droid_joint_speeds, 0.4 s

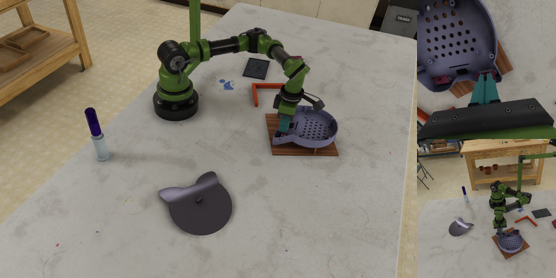R joints -52 90 -102 106 41 129 75, 413 1 67, 0 1 -100, 8 -100 -1, 5. Camera 542 -841 811, -31 64 -70, 90 44 1

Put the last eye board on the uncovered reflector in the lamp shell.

[0.02, 0.11, 0.05, 0.01, 0.14, -0.03, 0.01, 1.00]
